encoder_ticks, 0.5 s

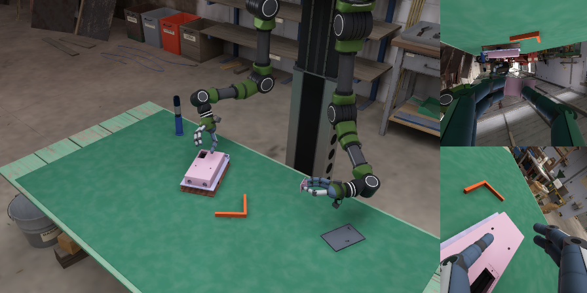R joints 19 -8 103 36 -100 -25, 502 -189 174, 70 53 -49, 68 -28 68, 65, tips 0 -42 145, 12 41 146, -12 41 147. L joints 53 -1 68 92 -85 146, 420 301 158, 32 -94 -13, 94 30 16, 26, tips 0 22 144, 12 -22 146, -12 -22 146. Torso joints 734. Base. Camera 1633 961 1231, -61 -57 -55, -68 73 -1
2261,1961,3215,2459,914,1761,65,0,-42,145,12,41,146,-12,41,147,2654,2040,2826,3094,1076,3707,26,0,22,144,12,-22,146,-12,-22,146,734,0,0,2048

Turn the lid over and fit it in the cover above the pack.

2173,1969,3189,2461,967,1539,66,0,-42,145,12,41,146,-12,41,147,2462,2035,2718,3346,1118,3648,12,0,10,140,12,-11,142,-12,-13,143,734,0,0,2048
